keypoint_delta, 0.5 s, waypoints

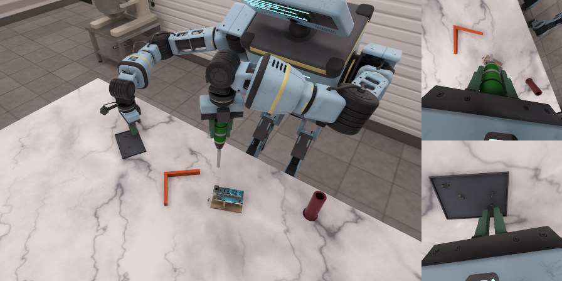R -317 770 815, 0 100 0, -58 0 81, 11. L 32 534 560, 0 100 1, 99 0 11, 35. Base. Camera 798, 1 71 70, 100 -1 0

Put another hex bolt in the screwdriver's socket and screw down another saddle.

R497503502503500500502500498 L500499500466499496536500504 B500500500
